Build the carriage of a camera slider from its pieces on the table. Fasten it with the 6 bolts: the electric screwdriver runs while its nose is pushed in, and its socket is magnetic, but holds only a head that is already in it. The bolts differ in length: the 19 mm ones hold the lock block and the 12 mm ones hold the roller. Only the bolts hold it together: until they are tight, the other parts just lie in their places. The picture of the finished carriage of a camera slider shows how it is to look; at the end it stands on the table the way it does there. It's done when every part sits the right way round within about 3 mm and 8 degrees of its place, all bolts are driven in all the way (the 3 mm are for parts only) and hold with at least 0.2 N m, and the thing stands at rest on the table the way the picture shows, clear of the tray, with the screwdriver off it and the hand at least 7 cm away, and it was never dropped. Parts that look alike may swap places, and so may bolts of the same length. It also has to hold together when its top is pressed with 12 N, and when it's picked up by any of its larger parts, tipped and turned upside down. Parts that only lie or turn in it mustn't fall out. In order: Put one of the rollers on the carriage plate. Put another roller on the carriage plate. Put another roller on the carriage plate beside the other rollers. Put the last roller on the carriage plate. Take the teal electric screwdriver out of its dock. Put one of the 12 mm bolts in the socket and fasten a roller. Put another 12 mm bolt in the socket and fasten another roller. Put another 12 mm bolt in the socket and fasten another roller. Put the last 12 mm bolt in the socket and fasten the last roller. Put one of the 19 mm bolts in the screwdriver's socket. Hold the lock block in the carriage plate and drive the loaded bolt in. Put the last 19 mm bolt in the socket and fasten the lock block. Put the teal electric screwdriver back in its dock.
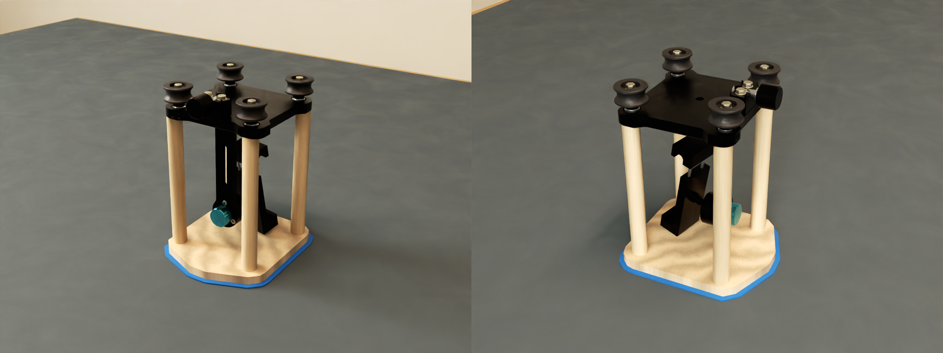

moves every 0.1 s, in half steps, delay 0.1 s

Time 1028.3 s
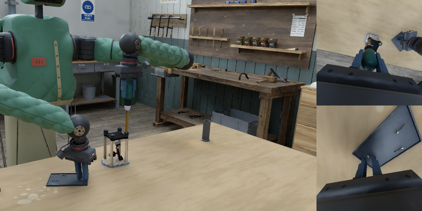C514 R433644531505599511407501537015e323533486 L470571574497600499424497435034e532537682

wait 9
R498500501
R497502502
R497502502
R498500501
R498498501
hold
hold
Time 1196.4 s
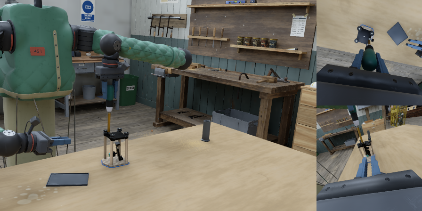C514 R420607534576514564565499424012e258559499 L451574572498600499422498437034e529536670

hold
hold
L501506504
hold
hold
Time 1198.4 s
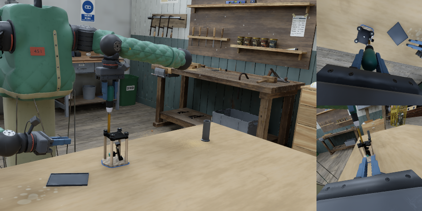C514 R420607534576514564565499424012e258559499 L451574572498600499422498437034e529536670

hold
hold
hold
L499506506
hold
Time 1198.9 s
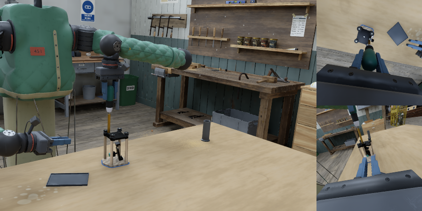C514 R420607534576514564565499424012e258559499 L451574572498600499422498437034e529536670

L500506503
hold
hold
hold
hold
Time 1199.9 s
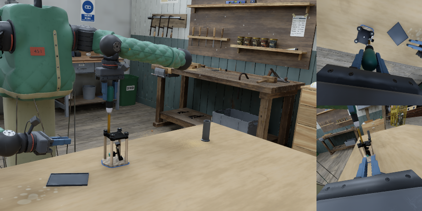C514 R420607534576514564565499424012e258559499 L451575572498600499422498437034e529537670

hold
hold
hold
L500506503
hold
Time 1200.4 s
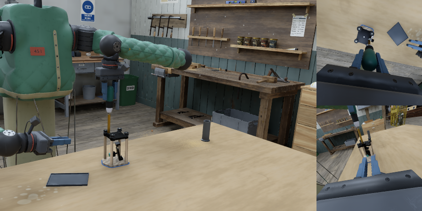C514 R420607534576514564565499424012e258559499 L451575572498600499422498437034e529537670

hold
hold
hold
hold
hold
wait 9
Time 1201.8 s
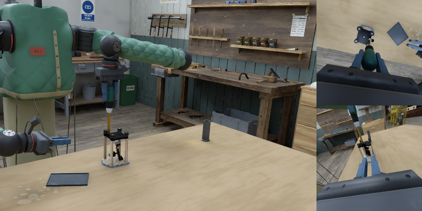C514 R420607534576514564565499424012e258559499 L451575572498600499422498437034e529537670

hold
hold
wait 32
L500500503498498501500
L500494503498496501500
L498492504500496500500
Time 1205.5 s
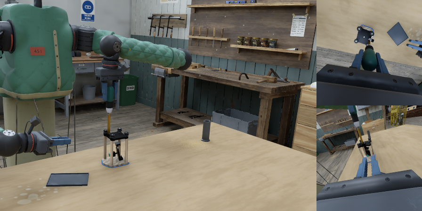C514 R420607534576514564565499424012e258559499 L451575572498600499422498437034e529537670

L498490504500496500500e500494497
L498488504
L500486503
hold
L500494503
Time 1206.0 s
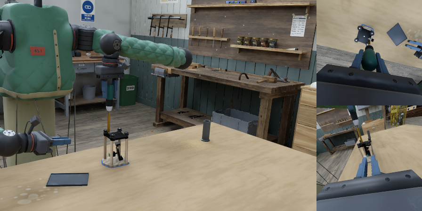C514 R420607534576514564565499424012e258559499 L451573572498600499424498435034e529535670

hold
hold
L500496503498500501500
hold
hold
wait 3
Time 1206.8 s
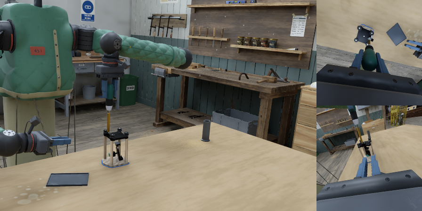C514 R420607534576514564565499424012e258559499 L451572572497600498424497435034e529535670

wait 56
L502494503
L502492503
L500488503
L500486503
L506484508
L516484515
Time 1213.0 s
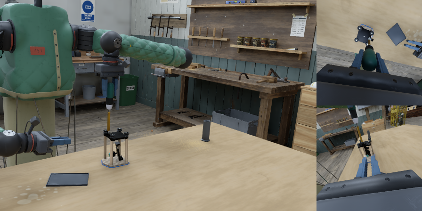C514 R420607534576514564565499424012e258559499 L451571572497600498424497435034e529534670

L534486530
L551490542
L566496553
L577500560
L585500564500502500500e506492602
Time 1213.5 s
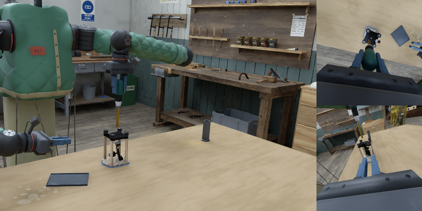C514 R420607534576514564565499424012e258559499 L462569580497600498424497435034e532533685

L582500564
L581500562
L581498562
L581498562e489486590
L582498561
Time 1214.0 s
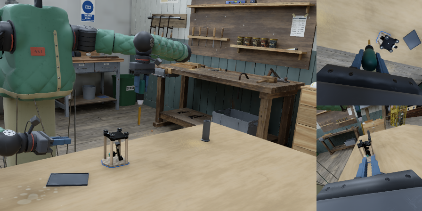C514 R420607534576514564565499424012e258559499 L484570597497600498424496435034e531531714

L583496563
L583498563502502499500
L582496561
L583498563
L583498563
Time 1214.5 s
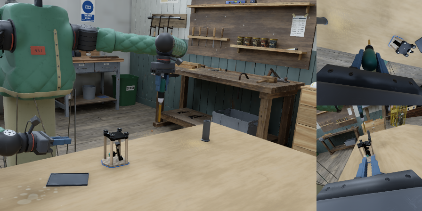C514 R421607534576514564565499424012e258559499 L507570614497600499423497436034e526527739

L581496562
L581496562499500498500
L578498559
L579498561
L579498561500502500500
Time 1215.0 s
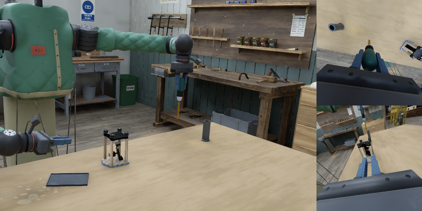C514 R421607534576514564565499424012e258559499 L530571631497600498423497436034e519523757

L582498561
L579498561
L576498563
L573496563
L572496561
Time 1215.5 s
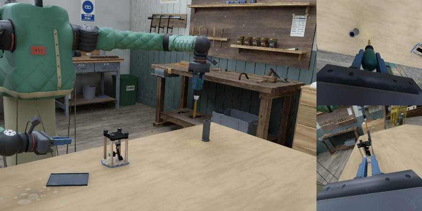C514 R421607534576514564565499424012e258559499 L553572647497600498422496437034e513520768

L566498556500502497500
L552504544
L538506532
L520508517
L506510505
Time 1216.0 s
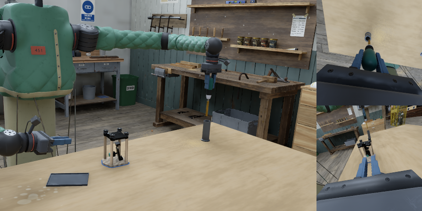C514 R421607534576514564565499424012e258559499 L570574661498600498422497438034e510519773

L498506501500500500500
L497502500
hold
hold
hold
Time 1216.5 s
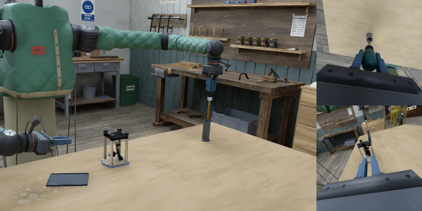C514 R421607534576514564565499424012e258559499 L571576662498600498422497438034e510519773

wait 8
L496498501
L496506501
L497520500
L496536498
L494552499
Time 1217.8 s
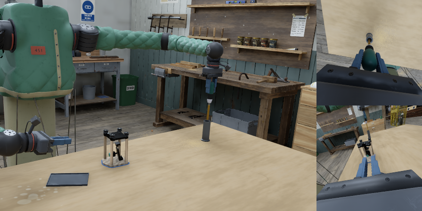C514 R421607534576514564565499424012e258559499 L571580661497600498422497438034e510519773

L496564501
L497570500
L497566500
L496550501
L494530502
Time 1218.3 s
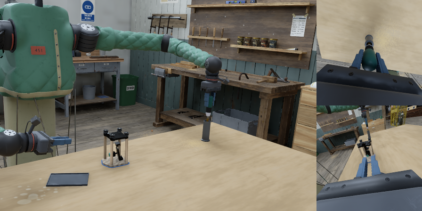C514 R421607534576514564565499424012e258559499 L571599661497600498422497438034e511522771

L496514501
L496502501
hold
hold
hold
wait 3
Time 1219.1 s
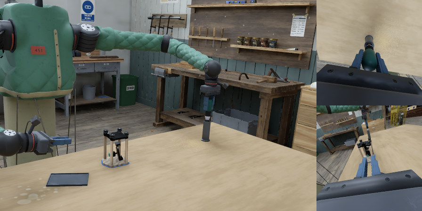C514 R421607534576514564565499424012e258559499 L570602661498600498422497438034e511522771

L497498500
L497500500
L498500501
L500498500
L500500500
L498502501
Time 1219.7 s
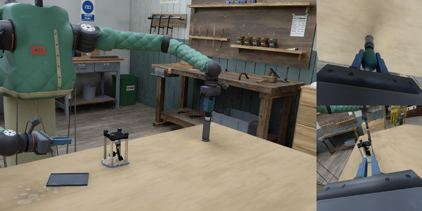C514 R421607534576514564565499424012e258559499 L570604661497600498422497438034e511523771

L497502500
L497500500
L496500501
L496502501
L496502501
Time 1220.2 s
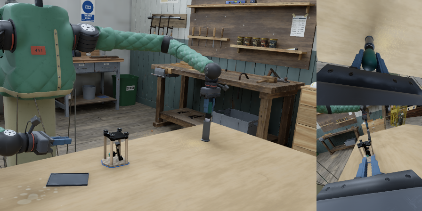C514 R421607534576514564565499424012e258559499 L571605661497600498422497438034e511523771

L497502500
L498504501
hold
L500502500
hold
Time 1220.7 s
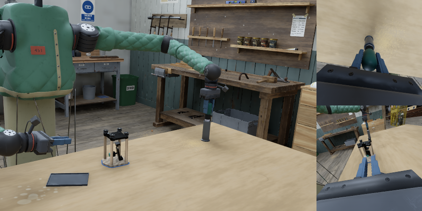C514 R421607534576514564565499424012e258559499 L570607661497600498422496438034e511523770

L498496501
hold
hold
hold
hold
hold
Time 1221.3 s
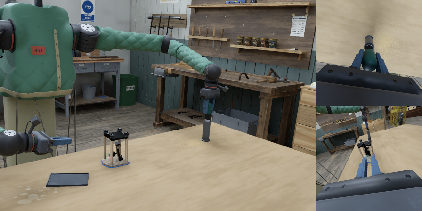C514 R421607534576514564565499424012e258559499 L570607661497600498422496438034e511523770

hold
hold
L498498501499500498524
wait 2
L499496498502500499500
L497496500
hold
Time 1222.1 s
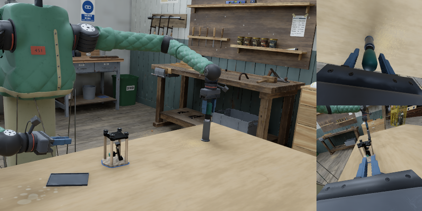C514 R421607534576514564565499424012e258559499 L570607661497600498422496438058e511523770

L497494502
L497486500
L497478500
L498466501
L497452502
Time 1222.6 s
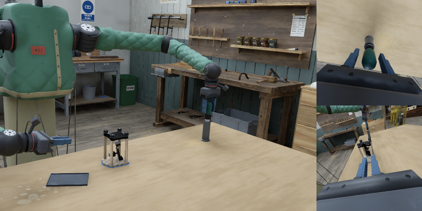C514 R421607534576514564565499424012e258559499 L570605661497600498422497438058e511523771

L498438501
L498430501
L497436500
L497444500
L497462500
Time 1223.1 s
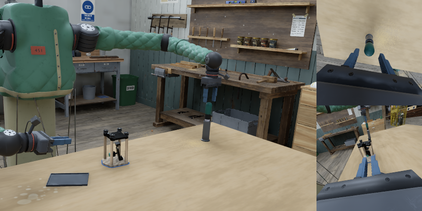C514 R421607534576514564565499424012e258559499 L571590661498600498422497438058e510521772

L498474501
hold
hold
hold
hold
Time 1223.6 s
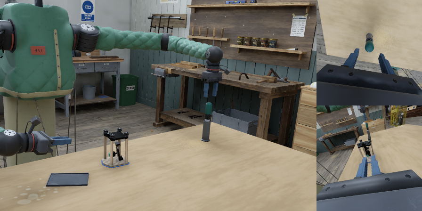C514 R421607534576514564565499424012e258559499 L571584661497600498422497438058e510520773

hold
hold
hold
hold
hold
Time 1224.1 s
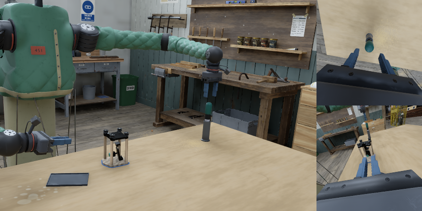C514 R421607534576514564565499424012e258559499 L571585661497600498422497438058e510520773

hold
hold
hold
hold
hold
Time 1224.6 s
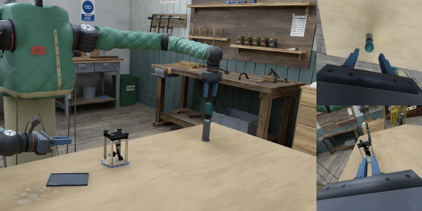C514 R421607534576514564565499424012e258559499 L571585661497600498422497438058e510520773

done
